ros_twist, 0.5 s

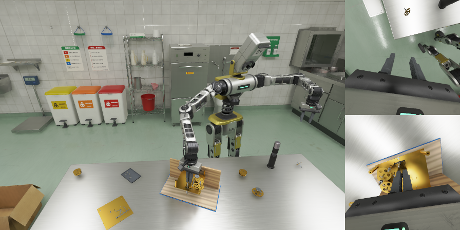R 399 -624 887, 4 -6 -100, -81 -59 0, 5. L 431 300 1048, 0 0 -100, -76 -64 0, 41. Base. Camera 1017 -1034 1650, -80 40 -44, 45 89 0

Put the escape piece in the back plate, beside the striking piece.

right_twist: {linear: {x: 0.000, y: 0.000, z: -0.007}, angular: {x: 0.00, y: 0.00, z: 0.00}}
right_gripper: {position: 0.000}
left_twist: {linear: {x: 0.000, y: 0.000, z: 0.000}, angular: {x: 0.00, y: 0.00, z: 0.00}}
left_gripper: {position: 0.041}
cmd_vel: {linear: {x: 0.000, y: 0.000}, angular: {z: 0.000}}
